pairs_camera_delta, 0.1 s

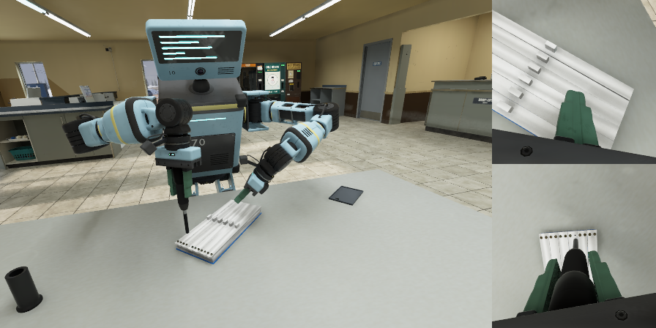R -175 74 646, 1 97 24, -93 -8 35, 34. L -27 125 850, -63 69 35, 19 -30 93, 0. Base. Camera 474, -4 -95 -32

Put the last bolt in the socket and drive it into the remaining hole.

R: position x=+0 y=-1 z=+0 grip=-34 | L: position x=+25 y=-2 z=+7 rotation rx=-0.4 ry=-7.8 rz=-5.0
